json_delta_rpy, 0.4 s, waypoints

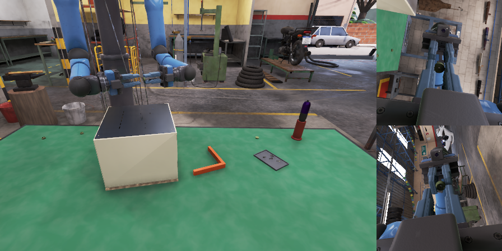R 430 -36 281, 0 100 1, -1 1 -100, 22. L 431 9 278, 0 -100 -1, -1 -1 100, 17. Base. Camera 1262 -284 492, -75 47 -46, 52 85 1

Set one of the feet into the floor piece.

{"right": {"position": {"x": 2.8, "y": 22.6, "z": -3.2}}, "left": {"position": {"x": 0.0, "y": -0.1, "z": -0.1}, "rotation": {"roll": 0.1, "pitch": 0.0, "yaw": 0.0}, "grip": 0.14}}
